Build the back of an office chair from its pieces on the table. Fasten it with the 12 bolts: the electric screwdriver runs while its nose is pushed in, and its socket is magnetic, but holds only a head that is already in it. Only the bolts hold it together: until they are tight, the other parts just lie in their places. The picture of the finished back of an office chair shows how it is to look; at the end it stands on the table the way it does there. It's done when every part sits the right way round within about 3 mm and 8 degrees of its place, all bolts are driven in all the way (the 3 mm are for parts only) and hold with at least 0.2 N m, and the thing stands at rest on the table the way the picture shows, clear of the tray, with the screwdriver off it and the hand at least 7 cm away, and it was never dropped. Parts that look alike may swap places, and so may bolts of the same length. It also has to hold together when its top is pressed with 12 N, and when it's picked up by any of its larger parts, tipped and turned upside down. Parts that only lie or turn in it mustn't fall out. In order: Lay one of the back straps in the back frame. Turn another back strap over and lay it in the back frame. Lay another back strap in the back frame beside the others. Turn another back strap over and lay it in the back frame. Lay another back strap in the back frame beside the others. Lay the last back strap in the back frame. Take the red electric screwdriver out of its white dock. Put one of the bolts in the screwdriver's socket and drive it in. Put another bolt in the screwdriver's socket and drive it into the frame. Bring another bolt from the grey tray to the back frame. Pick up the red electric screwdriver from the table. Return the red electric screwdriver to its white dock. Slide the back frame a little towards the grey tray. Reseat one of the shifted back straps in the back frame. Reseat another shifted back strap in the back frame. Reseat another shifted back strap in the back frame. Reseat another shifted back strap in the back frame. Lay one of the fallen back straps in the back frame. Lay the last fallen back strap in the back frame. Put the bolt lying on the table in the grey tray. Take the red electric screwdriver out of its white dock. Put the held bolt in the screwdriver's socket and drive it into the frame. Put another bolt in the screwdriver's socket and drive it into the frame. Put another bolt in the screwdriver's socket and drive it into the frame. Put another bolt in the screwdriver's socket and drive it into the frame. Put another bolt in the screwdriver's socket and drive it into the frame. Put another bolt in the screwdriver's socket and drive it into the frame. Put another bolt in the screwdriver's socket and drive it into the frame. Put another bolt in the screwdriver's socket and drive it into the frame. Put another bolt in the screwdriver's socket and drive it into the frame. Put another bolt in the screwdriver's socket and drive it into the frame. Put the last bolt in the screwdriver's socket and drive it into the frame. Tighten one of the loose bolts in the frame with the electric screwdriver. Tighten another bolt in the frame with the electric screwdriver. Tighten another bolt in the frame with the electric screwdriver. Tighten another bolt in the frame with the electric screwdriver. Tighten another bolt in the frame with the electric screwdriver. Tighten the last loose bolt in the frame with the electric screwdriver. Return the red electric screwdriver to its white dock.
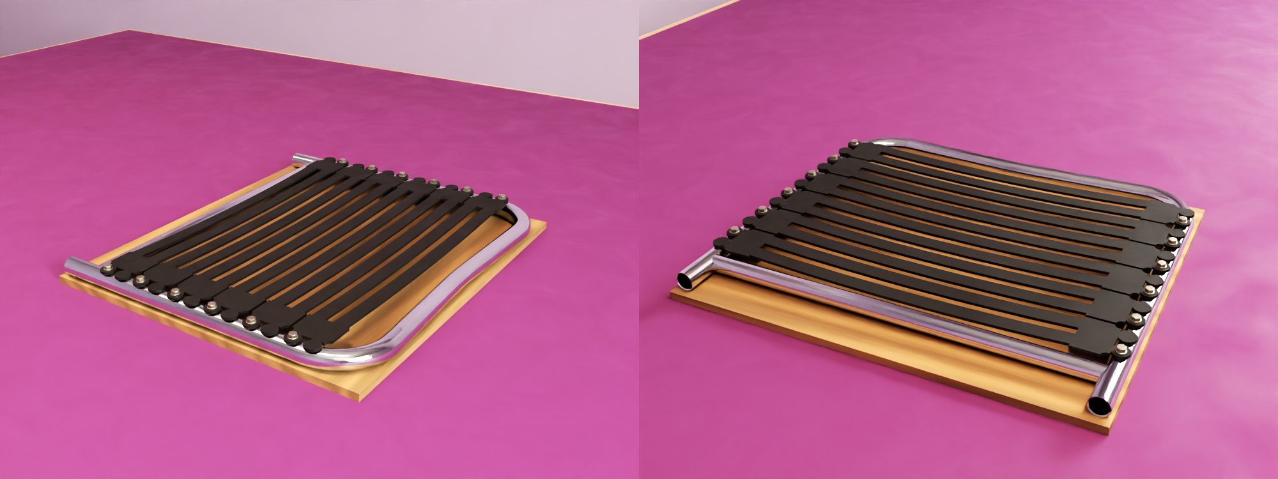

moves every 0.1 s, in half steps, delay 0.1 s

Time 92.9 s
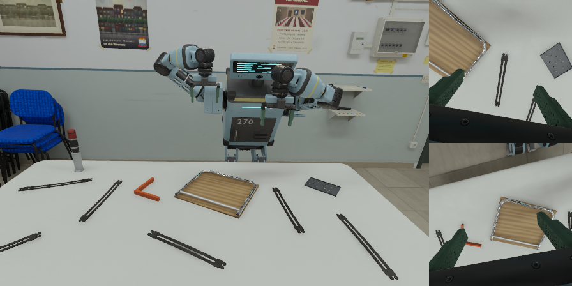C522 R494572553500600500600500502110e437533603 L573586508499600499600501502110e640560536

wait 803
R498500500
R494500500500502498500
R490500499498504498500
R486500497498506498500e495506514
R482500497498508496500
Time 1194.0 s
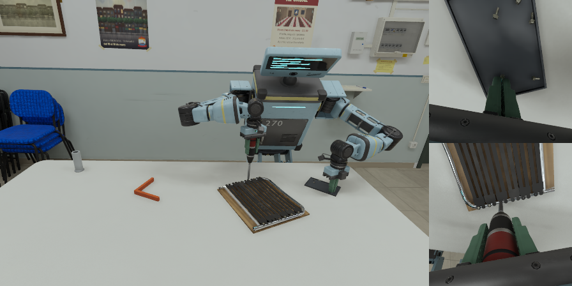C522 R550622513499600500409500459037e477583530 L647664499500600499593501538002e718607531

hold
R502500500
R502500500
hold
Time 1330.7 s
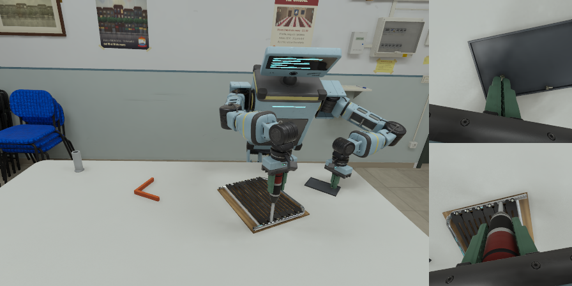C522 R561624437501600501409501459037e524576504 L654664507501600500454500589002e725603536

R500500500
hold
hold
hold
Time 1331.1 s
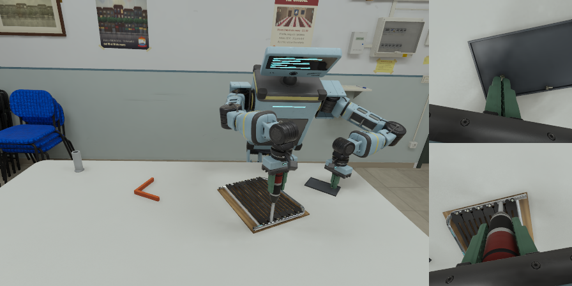C522 R561623437500600501409501459037e524576504 L654664507501600501454500589002e725603536

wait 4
R500502498
hold
R502500498
R500500498498496500500
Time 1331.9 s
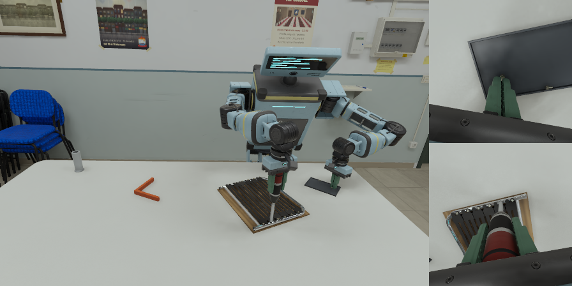C522 R561623437500600501409501459037e524576504 L654664507501600501454500589002e725603536

R500498500498494500500
R498496500500494500500
R500492498
R500488500
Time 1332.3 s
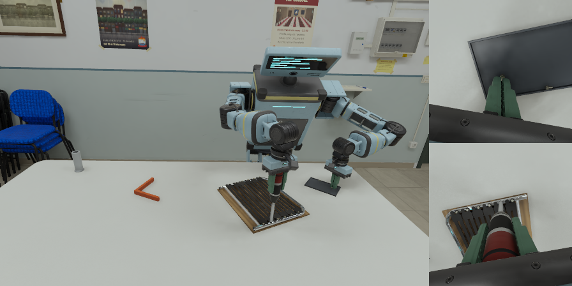C522 R561623437500600501410501456037e524576504 L654664507501600501454500589002e725603536

R502484500
R500488500
hold
hold
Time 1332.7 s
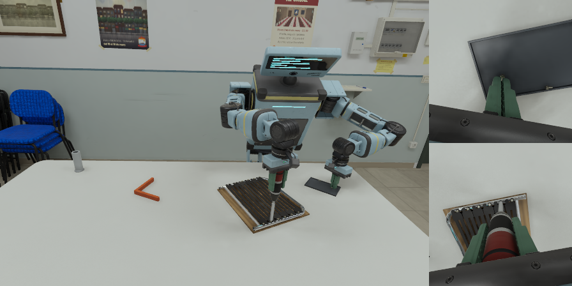C522 R561621437500600501410500456037e524574504 L654664507501600501454500589002e725603536

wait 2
L500498498500500500490
R500496500 L498492498500500502500
R500492500 L488486497498502506500
R500490500 L473482494495504512500
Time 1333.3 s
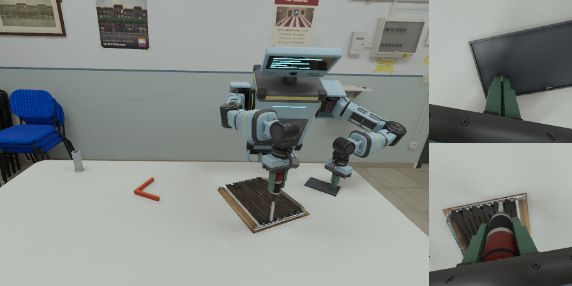C522 R561621436500600501410500456037e524574504 L653663507500600501454499589002e725603536

R502492506500502498500 L453478490494506521500
R507492515502508496500 L433478485490508531500
R513492533503516490500 L412480483487510539500
R518488555505526486500 L400486482486510545500
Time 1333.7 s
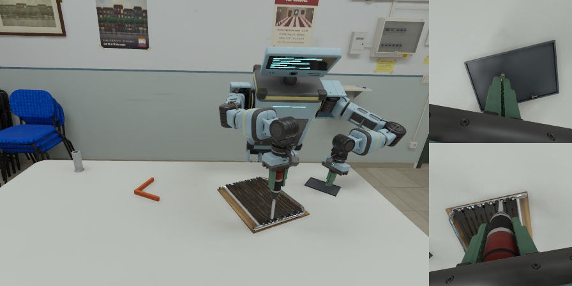C522 R562620438502600501409502458037e523574504 L643659505485599496458497591002e724603535

R524484574509536481500 L394488482482512548500e484530499
R533484590514544477500 L394486482480512550500
R538484597518546474500 L401484486482510546500
R540480597520546474500 L411484487483508539500
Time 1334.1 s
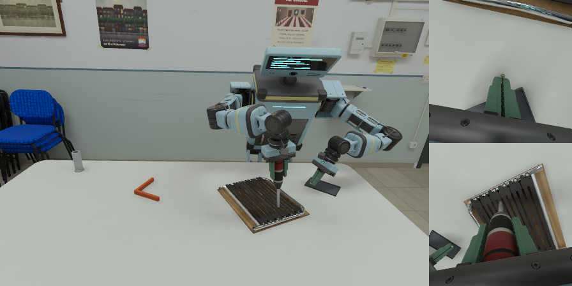C522 R567618453516599505403516483037e509578508 L621656501452587487468496595002e720610534

R538478597522546476500 L429486490486506529500
R536478599524546478500e446514530 L453490492492504521500
R534482594524542480500 L476492496495502512500e494506498
R531488582523536482500 L492496499
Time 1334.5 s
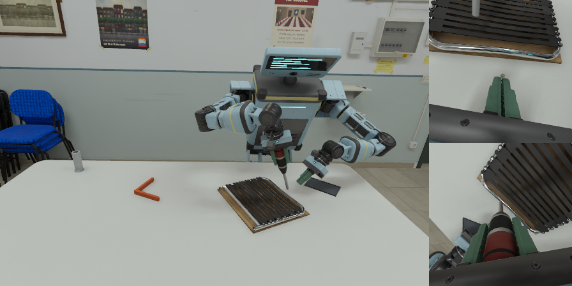C522 R575614475536593511408533521037e496583514 L605653498433572482473499596002e715617534

R527498564519526484500
R524508544513518489500
R520512526508510495500
R513512511504504498500
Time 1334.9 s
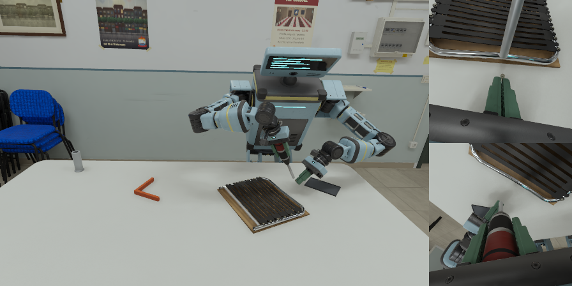C522 R581614489548587514419538545037e490586519 L604653498431570481473499596002e715617534

R508510503
hold
hold
hold
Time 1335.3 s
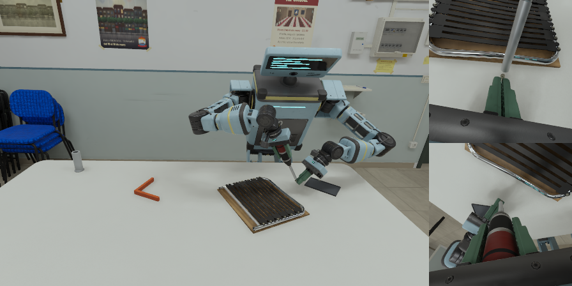C522 R583616491549586514420537547037e491587519 L604653498431570481473499596002e715617534

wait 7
R500500500
R500508500
R500512502
R500510502
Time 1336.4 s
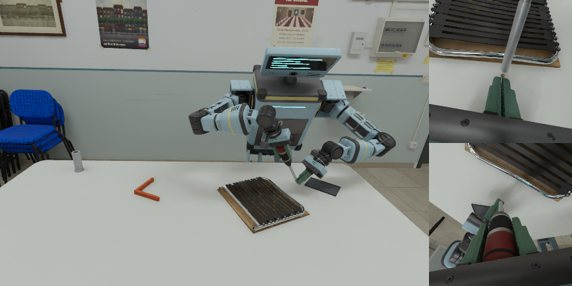C522 R583617491549586514420537547037e491588519 L604653498431570481473499596002e715617534

R502506502
R502504502
R502502500492484497500
R504500500473452492500 L500498500
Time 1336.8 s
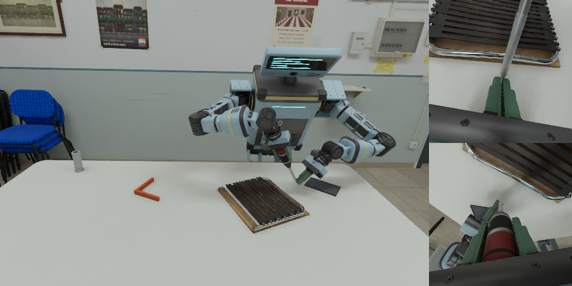C522 R583619491549586514420538547037e491589519 L604653498431570481473499596002e715617534

R504498502461430489500
R504496502457424489500
R504496502455422488500
R504498504455422488500
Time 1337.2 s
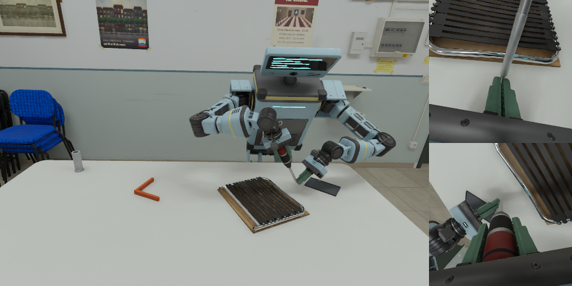C522 R584619491548586514413549496037e492591519 L604653498431570482473499596002e715617534

R506498502457422487500
R506498502457422487500e506502496
R504498500457422487500
R502498500455422488500
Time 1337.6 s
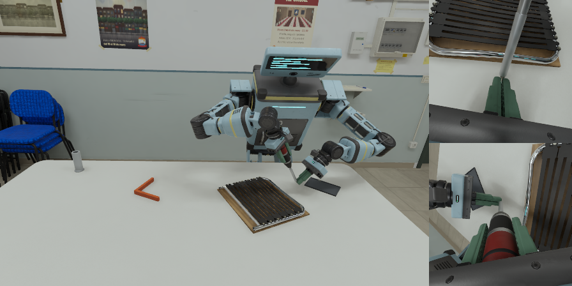C522 R585618491548586514440544433037e493592518 L604653498431570481473499596002e715617534

R502500498471452492500
R500502496508516501500
R498500494533562509500
R498500494541578513500
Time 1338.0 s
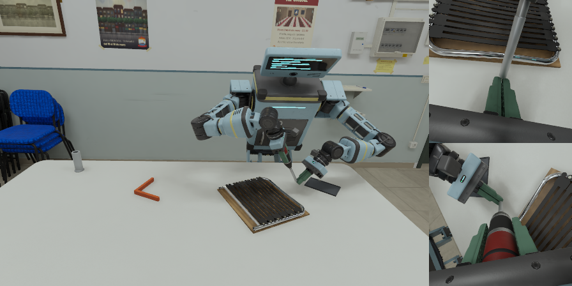C522 R586618491549586515464535414037e494593518 L604653498431570481473499596001e715617534

R496500494543580513500
R496500496543580513500
R494500498541580515500 L500500502
R494500500541580515500
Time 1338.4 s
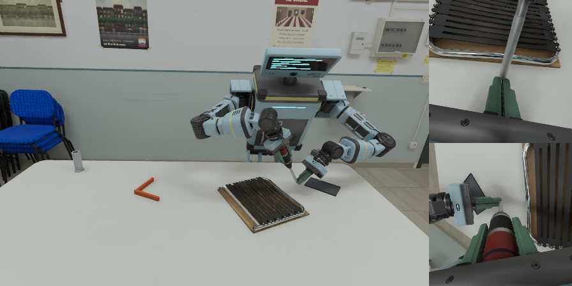C522 R584619490549586516422551464037e493592518 L604653497431570481473499596001e715617534

R494500500541578513500e490484505
R496498500543578513500
R498498500527548510500
R500496500490486499500
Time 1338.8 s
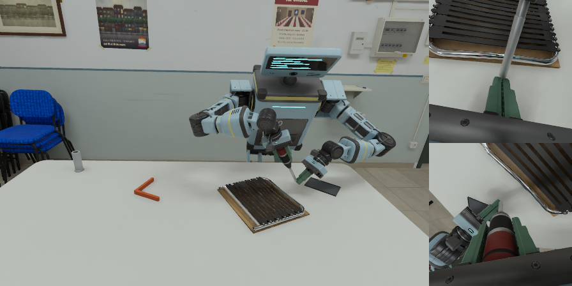C522 R583619491549586515416543532037e491590519 L604652498431570481473499596001e715617534

R502494500463440491500
R504494500455424490500
R506496500455422488500
R504498498455422488500
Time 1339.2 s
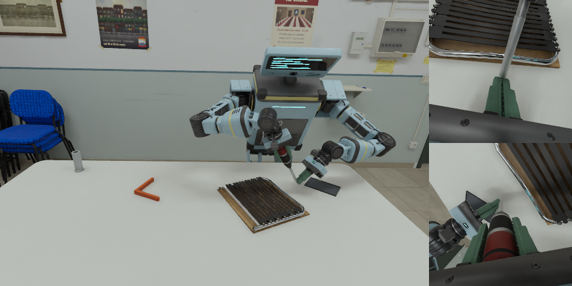C522 R584619491548586515413549496037e492591518 L604652498431570481473499596001e715617534

R502496498455422488500
R500498500455422488500
R500498502453422488500e498502502
R500498502453422488500
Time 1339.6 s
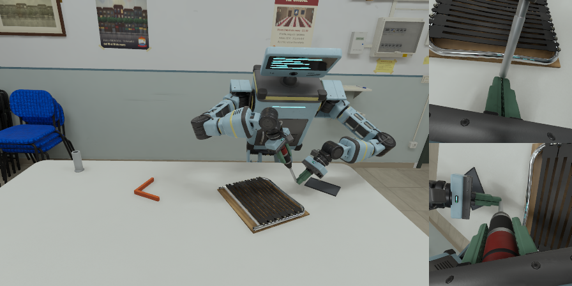C522 R585619490548586515440545434037e494593518 L604653498431570481473499596001e715617534

R500498500465442491500
R500500500486482497500
R502498500502506500500 L500500500
hold
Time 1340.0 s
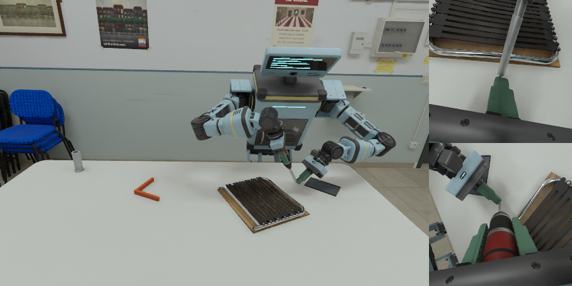C522 R585618491548587513475528408037e493594518 L604653498431570481473499596000e715617534

R500498500498498498500 L500500500
hold
hold
hold
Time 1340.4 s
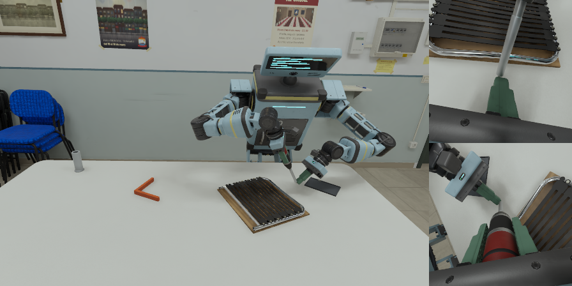C522 R585619491548587513473528408037e493594518 L604653498431570481473499596000e715617534

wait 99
L500500500500500500514
L500500500500500500510
hold
hold
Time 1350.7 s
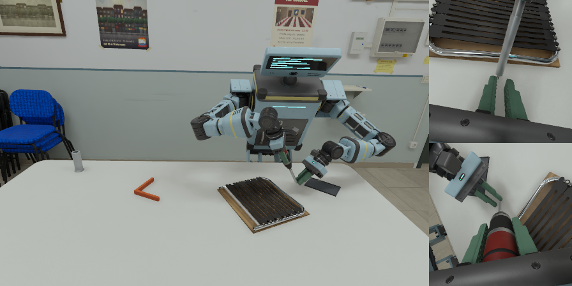C522 R585619491548587513473528408037e493594518 L604653498431570481473499596014e715617534

R498496500
R496494500 L502502502
R492490501500502502500 L508502503500500498500
R482488503502504506500 L519504511501500492500
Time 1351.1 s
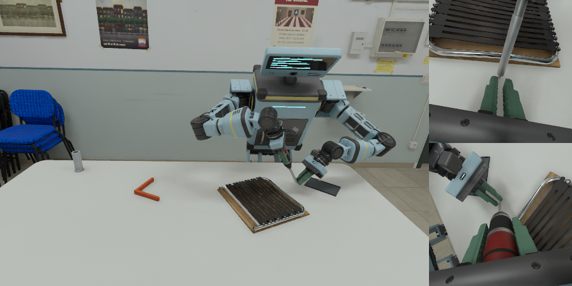C522 R585618491549586513473529408037e493594519 L604653498431570481473499596010e715617534

R468488507505510510500 L534506519503502486490
R453490512505518514500 L553508530504504474500
R437494519508526519500 L571510538505506463500
R424496526508532525500 L584506547506508455500
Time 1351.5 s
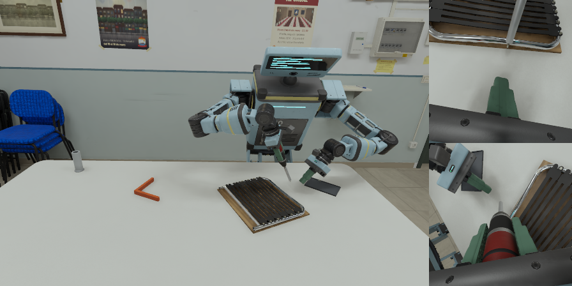C522 R578616492543589512464529411037e489591520 L612654502440578484474500597000e718614535

R414496531508538529500 L594504553508510449500
R408500531507542532500 L601504556510510447500e518456495
R408504531504542530500 L599506554510510449500
R408504531502542530500 L588508549510508455500
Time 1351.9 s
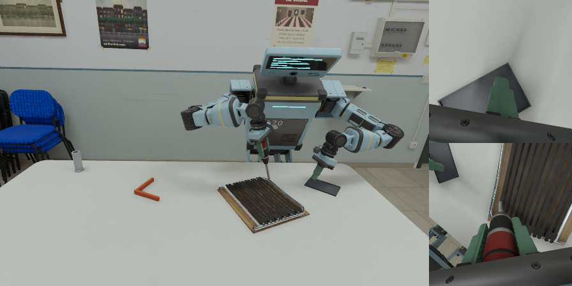C522 R560616498526596507435522427037e480585528 L632655513470595492481503598000e723605535

R414504529502540528500 L571510540509506463500
R426506526500536524500 L548510528508506473500
R440506523497528518500 L529508516505504482500
R457504517499520512500 L515504507
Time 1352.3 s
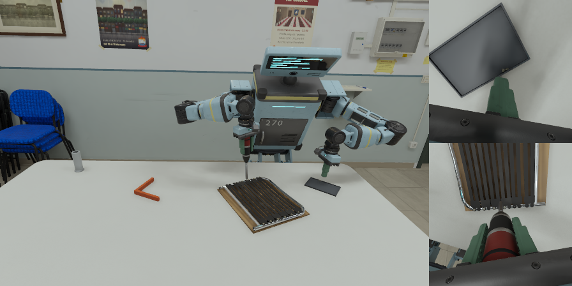C522 R541618505507600502414507450037e471582538 L647657522497600499487501599000e725602536

R473504510499512508500
hold
R498498500500502502500
hold
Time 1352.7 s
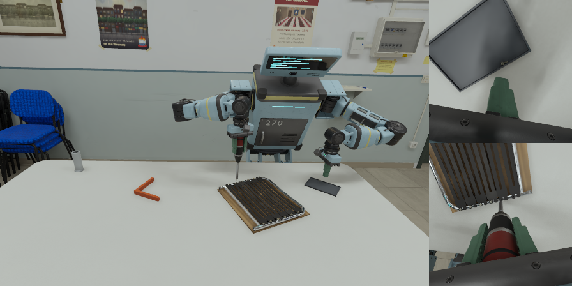C522 R534619507500600501409501459037e468582542 L649658523501600500488500599000e725602536

hold
hold
hold
hold
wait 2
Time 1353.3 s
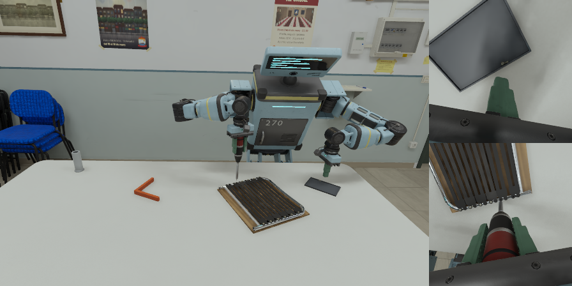C522 R534619507500600501408500460037e468581542 L649658523501600500488500599000e725602536

hold
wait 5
L494502500
L488504499
L482510499
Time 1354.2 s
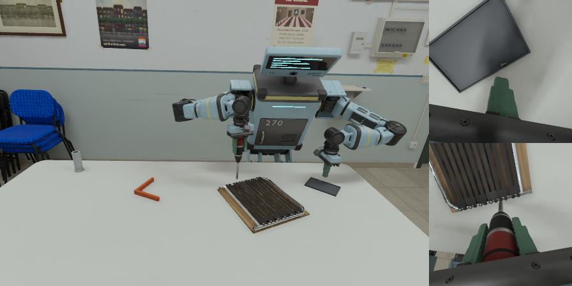C522 R535619507500600501408500460037e468581542 L648658523501600500488500599000e725602535

L478516498
L478518498
L484518499502500498500
L490514501
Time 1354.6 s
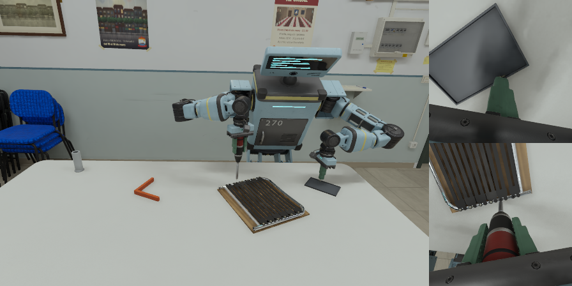C522 R534619507500600501408500460037e468581542 L644661522501600500488500599000e720605532

L496508500
L498504500
hold
L498504496
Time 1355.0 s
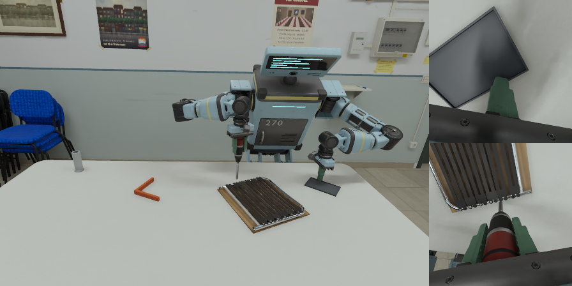C522 R535619507500600501408500460037e468581542 L643662522502600501488500599000e719607531

L495504492
L491504489
L489504489e491496489
L489504487
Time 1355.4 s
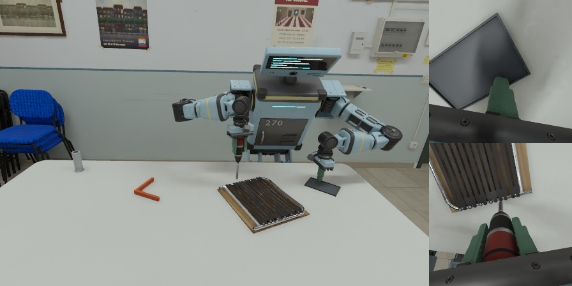C522 R534619507500600501408500460037e468581542 L641662521502600501488500599000e717607530

L489502485
L491502485
L493502487
L495500492
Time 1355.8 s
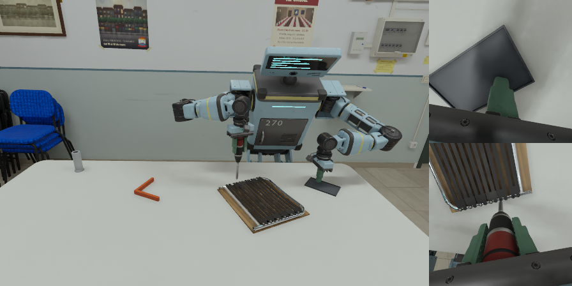C522 R534619507500600501408500460037e468581542 L639662518502600501488499599000e715606528

L498496498498500502520
L502488504498488502500
L507482509500474500500
L511482517500458500500
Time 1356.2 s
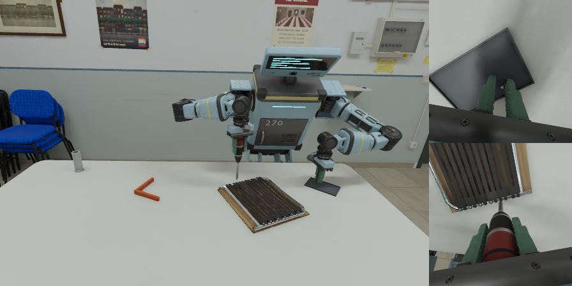C522 R534619507500600501408500460037e468581542 L639661518501600500481500598020e715606528

L514486519500446500500
L515490517500450500500
L511494513500464500500
L507496507500480500500
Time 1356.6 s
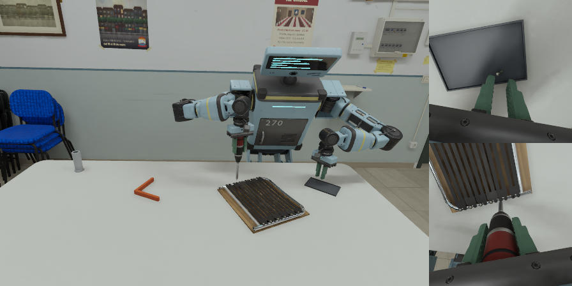C522 R535619507500600501408500460037e468581542 L642658522501600501448500585020e718607531

hold
L500500500
hold
hold
hold
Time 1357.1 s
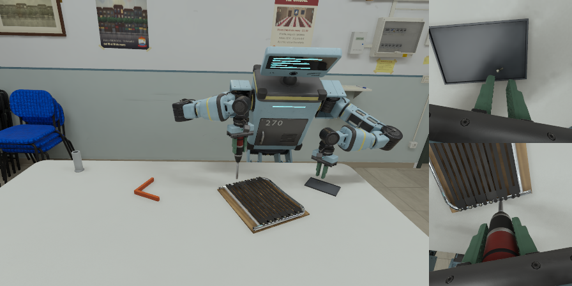C522 R534619507500600501408500460037e468581542 L642658522501600501443500582020e719607532

hold
L500500500500498500500
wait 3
L500500500500500500489
L500500500500492500500
